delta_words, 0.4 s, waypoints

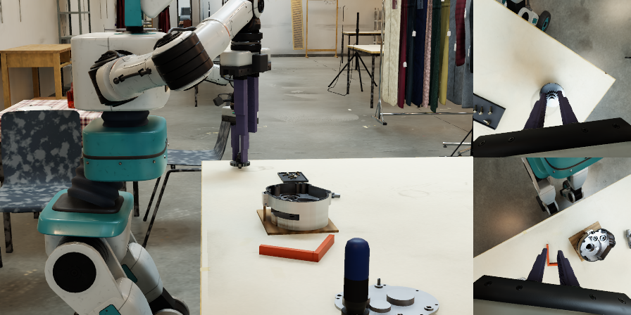R 20 248 1451, 1 100 2, 55 -2 84, 26. L 8 481 2230, 0 100 0, -68 0 73, 28. Base. Camera 519, 0 21 98, 100 1 0

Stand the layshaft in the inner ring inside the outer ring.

R right 26 up 16 away 82 tipaway 25 ccw 8 tipright 7 L right 10 up 125 near 48 tipnear 19 ccw 5 tipleft 4 close 10 B500500500
